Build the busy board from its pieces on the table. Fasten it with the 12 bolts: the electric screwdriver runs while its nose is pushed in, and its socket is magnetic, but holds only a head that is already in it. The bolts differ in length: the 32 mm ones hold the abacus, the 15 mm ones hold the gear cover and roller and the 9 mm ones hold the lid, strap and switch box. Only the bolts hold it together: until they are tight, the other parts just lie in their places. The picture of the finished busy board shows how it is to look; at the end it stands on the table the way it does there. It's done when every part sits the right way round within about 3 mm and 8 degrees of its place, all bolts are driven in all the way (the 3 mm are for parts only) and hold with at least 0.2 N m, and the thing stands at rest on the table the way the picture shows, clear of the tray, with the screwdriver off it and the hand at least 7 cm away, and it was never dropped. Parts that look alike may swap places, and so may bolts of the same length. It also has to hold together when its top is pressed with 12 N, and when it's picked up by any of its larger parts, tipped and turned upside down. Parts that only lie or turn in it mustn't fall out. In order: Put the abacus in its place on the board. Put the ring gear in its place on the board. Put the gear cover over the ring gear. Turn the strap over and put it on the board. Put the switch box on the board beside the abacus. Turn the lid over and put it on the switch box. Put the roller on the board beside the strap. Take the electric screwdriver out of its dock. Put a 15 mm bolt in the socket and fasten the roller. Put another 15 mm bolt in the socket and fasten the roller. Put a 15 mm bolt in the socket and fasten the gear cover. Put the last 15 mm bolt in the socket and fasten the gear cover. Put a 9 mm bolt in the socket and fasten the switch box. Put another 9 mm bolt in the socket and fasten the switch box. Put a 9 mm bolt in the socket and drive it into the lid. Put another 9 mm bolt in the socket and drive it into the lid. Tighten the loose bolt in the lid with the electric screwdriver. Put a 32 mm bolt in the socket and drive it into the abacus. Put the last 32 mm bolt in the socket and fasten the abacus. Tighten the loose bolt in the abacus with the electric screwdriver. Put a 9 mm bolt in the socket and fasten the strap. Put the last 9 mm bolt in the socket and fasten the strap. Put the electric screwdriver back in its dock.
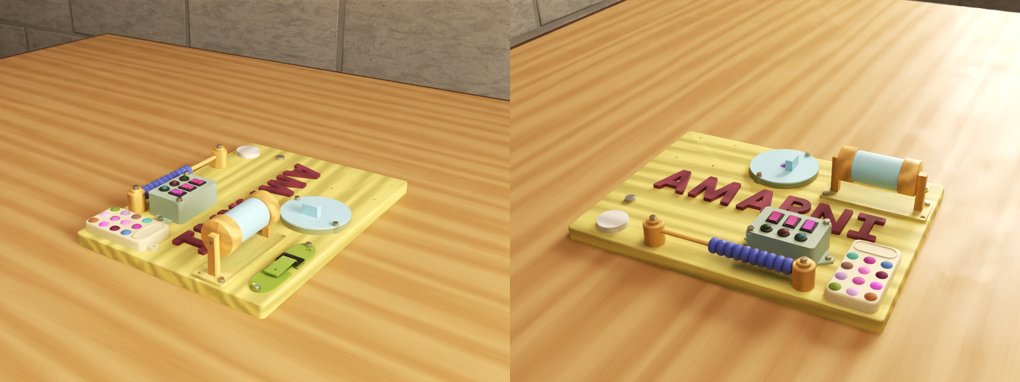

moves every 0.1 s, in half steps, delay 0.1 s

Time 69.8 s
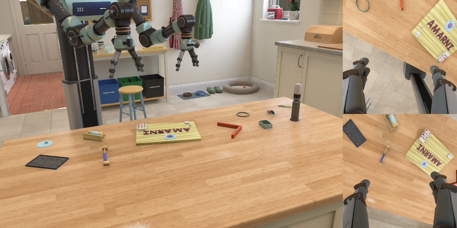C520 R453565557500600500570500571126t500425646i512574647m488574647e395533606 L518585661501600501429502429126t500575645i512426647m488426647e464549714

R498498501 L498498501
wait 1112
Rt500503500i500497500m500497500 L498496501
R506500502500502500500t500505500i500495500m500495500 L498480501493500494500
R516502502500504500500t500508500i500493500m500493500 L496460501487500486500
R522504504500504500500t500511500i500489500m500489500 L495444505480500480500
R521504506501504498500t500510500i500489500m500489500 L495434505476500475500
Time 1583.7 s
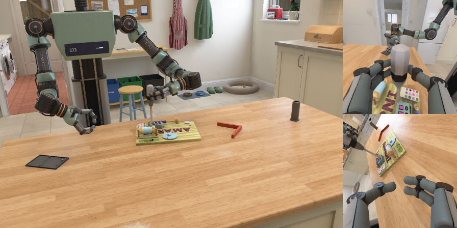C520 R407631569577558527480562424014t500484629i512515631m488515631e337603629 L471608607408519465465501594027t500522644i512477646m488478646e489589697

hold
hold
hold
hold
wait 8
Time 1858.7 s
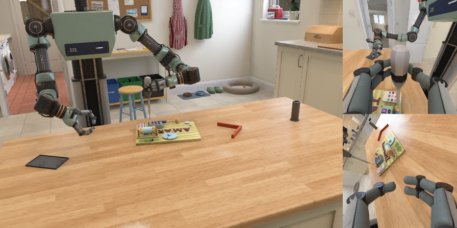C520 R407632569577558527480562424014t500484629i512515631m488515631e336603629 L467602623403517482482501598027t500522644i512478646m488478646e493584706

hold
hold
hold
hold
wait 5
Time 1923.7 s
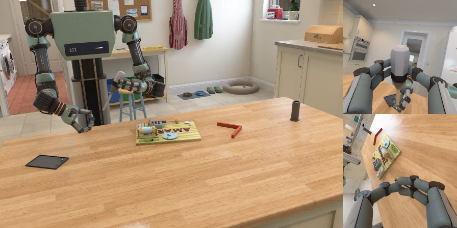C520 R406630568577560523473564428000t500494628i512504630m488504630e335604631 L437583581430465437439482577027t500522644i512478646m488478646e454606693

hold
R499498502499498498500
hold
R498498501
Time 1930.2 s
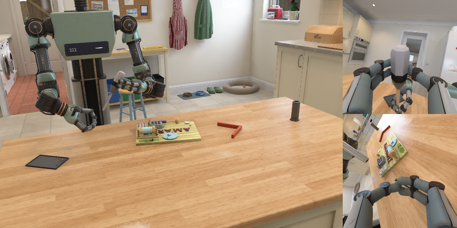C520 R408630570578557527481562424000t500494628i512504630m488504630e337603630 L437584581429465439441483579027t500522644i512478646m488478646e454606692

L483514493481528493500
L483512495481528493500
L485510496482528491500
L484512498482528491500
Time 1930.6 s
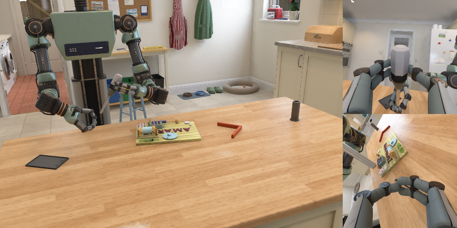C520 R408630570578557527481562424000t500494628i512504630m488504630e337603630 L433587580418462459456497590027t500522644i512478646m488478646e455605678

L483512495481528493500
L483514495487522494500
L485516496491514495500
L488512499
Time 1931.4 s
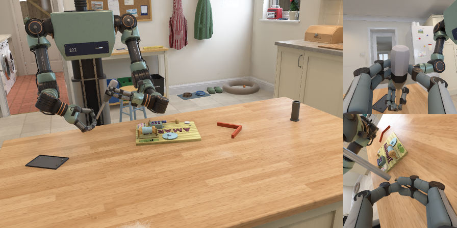C520 R408630570578557527481562424000t500494628i512504630m488504630e337603630 L429593579409463483477512597027t500522644i512478646m488478646e455599661

hold
hold
hold
hold
hold
hold
hold
hold
hold
L498496501
hold
hold
hold
hold
hold
hold
hold
hold
hold
hold
hold
hold
Lm500525490
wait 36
L499498502
L501500502
R498496501 L501502502
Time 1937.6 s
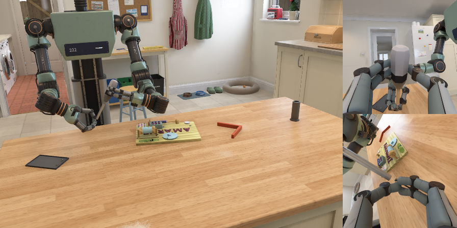C520 R408630570578557527481562424000t500494628i512504630m488504630e337603630 L429593579409463483477512597027t500522644i512478646m488478646e455599661

L501500502
L499500502
R499498502 L498500501
L498502501
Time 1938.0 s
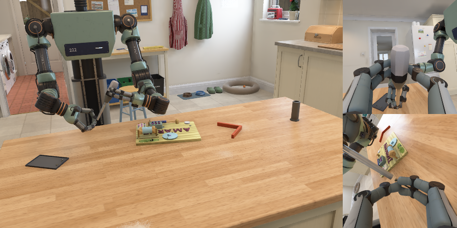C520 R408629570578557527481562424000t500494628i512504630m488504630e337603630 L429594579409463483477512597027t500522644i512478646m488478646e455599661

L498502501
L496500501
L496500501
L496500501
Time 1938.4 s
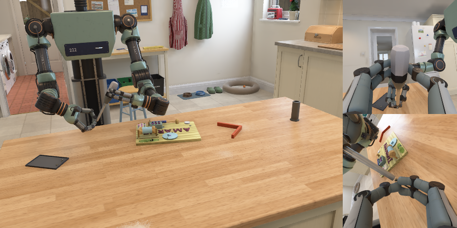C520 R408629570578557527481562424000t500494628i512504630m488504630e337603630 L429595579409463483477512597027t500522644i512478646m488478646e455599660

L496500501
L496500501
hold
L497500503
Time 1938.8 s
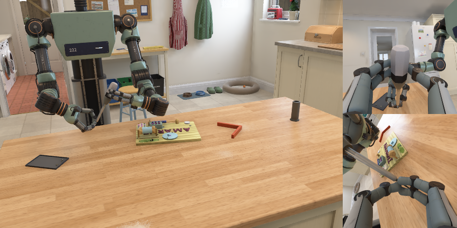C520 R408629570578557527481562424000t500495628i512504630m488504630e337603630 L428596578409463483477512597027t500522644i512478646m488478646e455598660

L495502503
hold
L496500501
hold
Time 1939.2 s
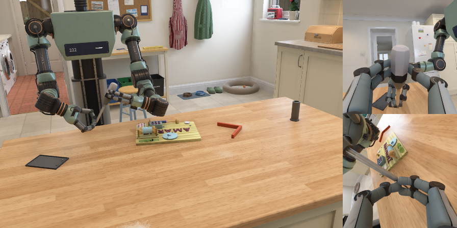C520 R408630570578557527481562424000t500495628i512505630m488504629e337603630 L428596578409463483477512597027t500522644i512478646m488478646e454598660

hold
L499496504
L501494504
R499496502499500502500
hold
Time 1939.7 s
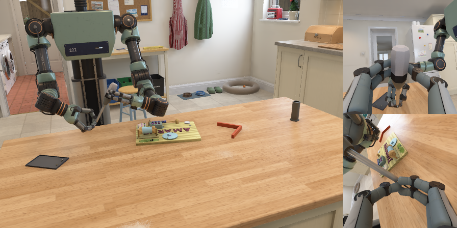C520 R408629570578557527481562424000t500495628i512505630m488504629e337603630 L428596578409463483477512597027t500522644i512478646m488478646e454599660

L498496501
Rm500499500
hold
hold
hold
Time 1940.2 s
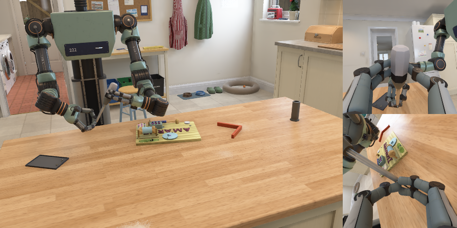C520 R408629570577557527480562424000t500495628i512504630m488504630e337603630 L428596578409463483477512597027t500522644i512478646m488478646e454598660

Rt500502499
hold
hold
Ri500498499
hold
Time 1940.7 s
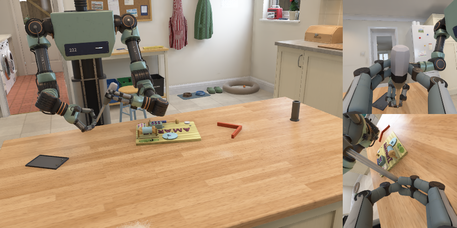C520 R408629570577557527480562424000t500495629i512504630m488504630e337603630 L428596578409463483477512597027t500522644i512478646m488478646e454598660

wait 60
R499500502
R498502501t500499500i500501500m500501500 L499496502
R498502501t500493501i500507501m500507501 L501492502
R494506500t500490502i500510501m500510501 L507482506
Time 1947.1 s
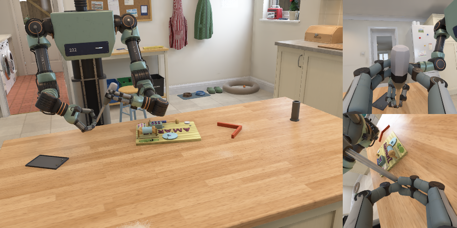C520 R408630570577557527480562424000t500495629i512504630m488504630e337603630 L428596578409463483477512597027t500522644i512478646m488478646e454598660

R494508500t500491501i500509501m500509501 L514472510
R496504501m500506500 L525460515501500498500
L537456522
L554474537504494493500
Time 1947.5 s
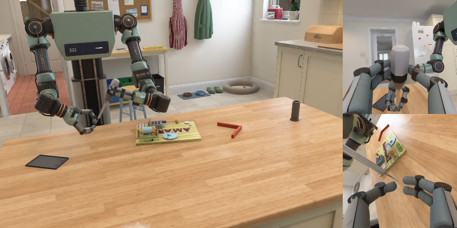C520 R407631570577557527480562424012t500485630i512514631m488514631e337603630 L432591580408463483477512597027t500522644i512478646m488478646e457599662

L571492550507490488500
L580500559510490486500
L581502561510490486500
L578502558510490486500
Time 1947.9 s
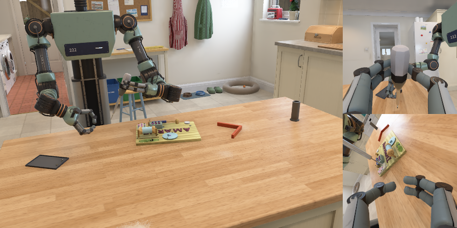C520 R407631570577557527480562424014t500484630i512515631m488515631e337603630 L446589589407472476473509596027t500522644i512478646m488478646e469599675

L576504557510490486500
L578504556508488486500
L578506556509488484500
L578506556510490484500
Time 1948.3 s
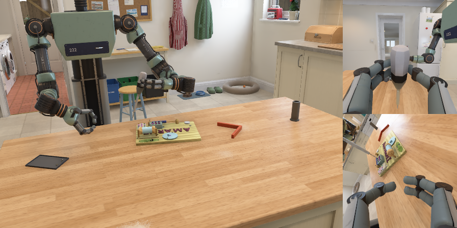C520 R407631570577558527480562424014t500484630i512515631m488515631e337603630 L464590601407485466465505594027t500522644i512478646m488478646e484593691

L576504556510490486500
L578502556510490484500
L578502556510490484500
L580502557510488484500
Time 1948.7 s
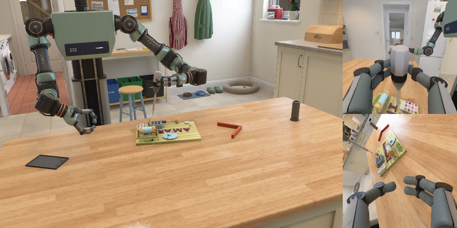C520 R407631570577558527480562424014t500484630i512515631m488515631e337603630 L482593613409499458458502591027t500522644i512478646m488478646e496581705

L576504556508490486500
L566512549508492486500
L553522541507492488500
L529528524
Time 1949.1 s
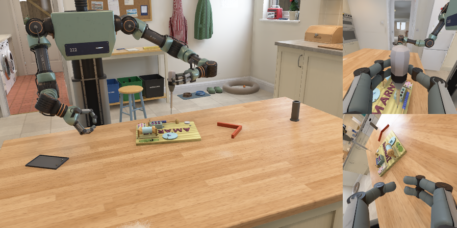C520 R407631570577558527480562424014t500484630i512515631m488515631e336603630 L499595624413513452451501587027t500522644i512478646m488478646e505566713

L508530510
L497518503500500500500
hold
hold
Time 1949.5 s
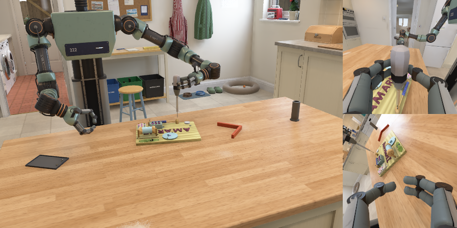C520 R407631570577558527480562424014t500484630i512515631m488515631e336603630 L504601627415516450449501586027t500522644i512478646m488478646e504568713

hold
hold
hold
hold
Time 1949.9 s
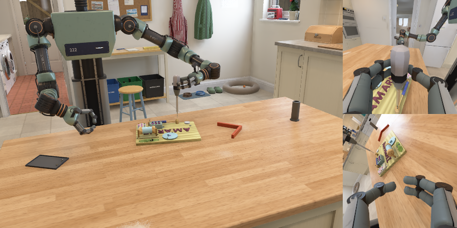C520 R407631570577558527480562424014t500484630i512515631m488515631e336603630 L504601627415516450449501586027t500522644i512478646m488478646e504568713

hold
hold
hold
hold
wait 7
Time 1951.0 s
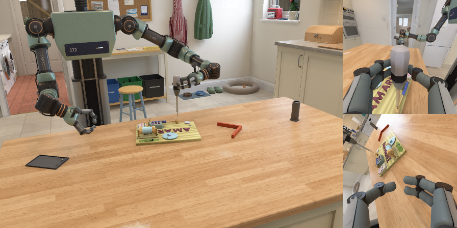C520 R407631570577558527480562424014t500484630i512515631m488515631e337603630 L504601627415516450449501586027t500522644i512478646m488478646e504568713

hold
hold
hold
hold
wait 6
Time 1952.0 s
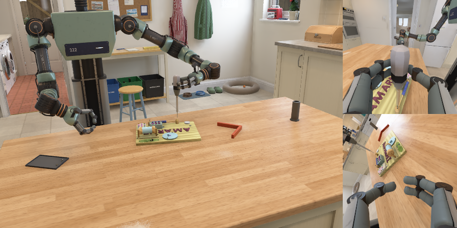C520 R407631570577558527480562424014t500484630i512515631m488515631e336603630 L504601627415516450449501586027t500522644i512478646m488478646e504568713

hold
hold
hold
hold
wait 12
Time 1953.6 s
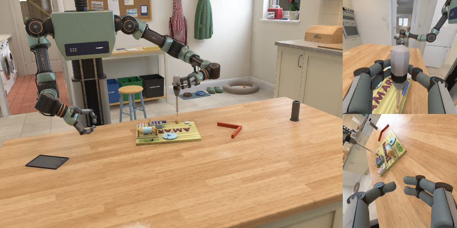C520 R407631570577558527480562424014t500484630i512515631m488515631e336603630 L504601627415516450449501586027t500522644i512478646m488478646e504568713

hold
hold
hold
hold
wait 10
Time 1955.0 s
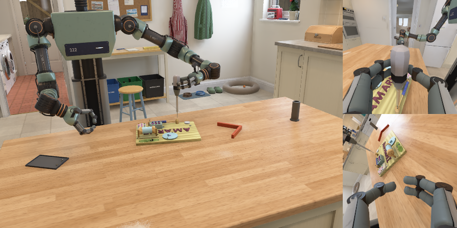C520 R407631570577558527480562424014t500484630i512515631m488515631e336603630 L504601627415516450449501586027t500522644i512478646m488478646e504568713

hold
hold
hold
hold
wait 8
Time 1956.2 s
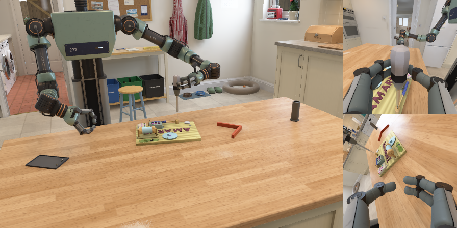C520 R407631570577558527480562424014t500484630i512515631m488515631e336603630 L504601627415516450449501586027t500522644i512478646m488478646e504568713

hold
hold
hold
hold
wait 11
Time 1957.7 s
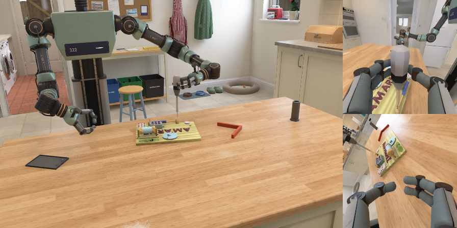C520 R407631570577558527480562424014t500484630i512515631m488515631e336603630 L504601627415516450449501586027t500522644i512478646m488478646e504568713

hold
hold
hold
hold
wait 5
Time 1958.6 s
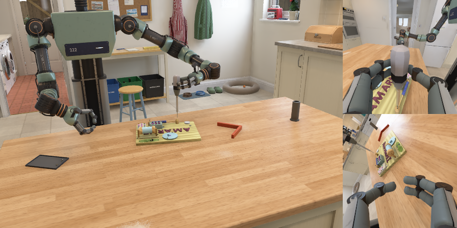C520 R407631570577558527480562424014t500484630i512515631m488515631e336603630 L504601627415516450449501586027t500522644i512478646m488478646e504568713

hold
hold
hold
hold
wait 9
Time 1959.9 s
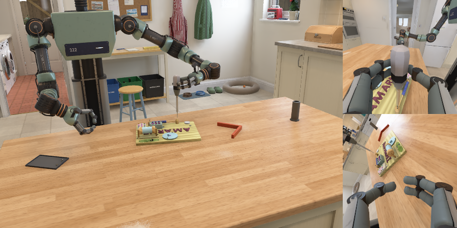C520 R407631570577558527480562424014t500484630i512515631m488515631e336603630 L504601627415516450449501586027t500522644i512478646m488478646e504568713

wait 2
L494496500
L490496499
L490498499
L494500500
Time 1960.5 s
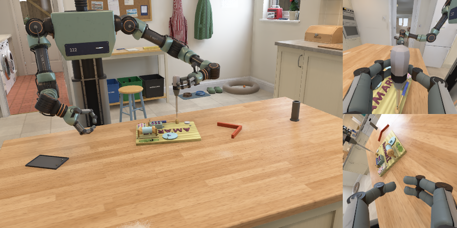C520 R407631570577558527480562424014t500484630i512515631m488515631e336603630 L503601627415516450450501586027t500522644i512478646m488478646e504568713

hold
L498500501
L498500501
L498500501
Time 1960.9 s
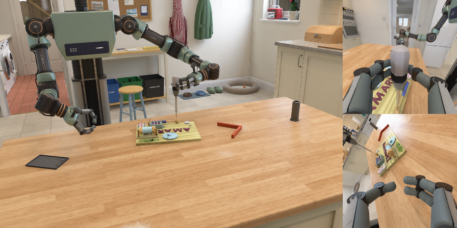C520 R407631570577558527480562424014t500484630i512515631m488515631e336603630 L503602627415516450449501586027t500522644i512478646m488478646e504568713

L498500501
hold
L495500503
L495500503
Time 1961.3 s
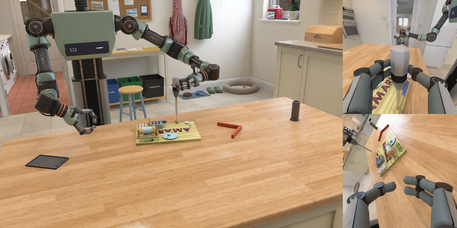C520 R407631570577558527480562424014t500484630i512515631m488515631e336603630 L503603627415516450449501586027t500522644i512478646m488478646e503569713

L497500503
L498500501
L498500501
L498496501
